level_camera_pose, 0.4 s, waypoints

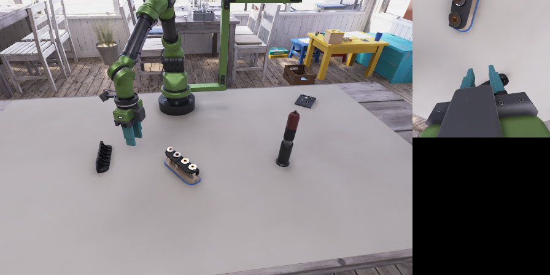R -229 500 668, 1 100 -1, -27 -1 -96, 34. Camera 604, 1 60 80, 100 -1 0
R443625417501600499473499404034

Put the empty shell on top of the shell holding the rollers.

R413637422500600500520500402034
